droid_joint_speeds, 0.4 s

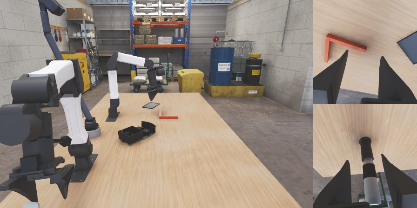R joints -81 8 87 66 88 -1, 119 -641 158, 8 -32 -94, 98 18 2, 62. L joints -10 -1 105 65 90 0, 330 346 121, 20 4 -98, -17 99 0, 63. Camera 368 -1014 498, 0 96 -30, 100 -1 -1

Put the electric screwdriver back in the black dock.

[0.00, -0.07, 0.09, -0.03, 0.00, 0.01, 0.18, 0.00, 0.00, 0.00, 0.00, 0.00, 0.00, 0.17]
